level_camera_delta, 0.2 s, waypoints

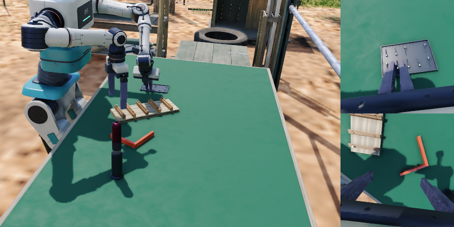R -178 671 1360, 0 100 0, 46 0 -89, 128. L -68 817 1825, 8 79 61, 99 0 -14, 11. Base. Camera 1598, 3 47 88, 100 -6 0

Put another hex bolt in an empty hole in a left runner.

R500500500 L501502500500500500500 B500500500
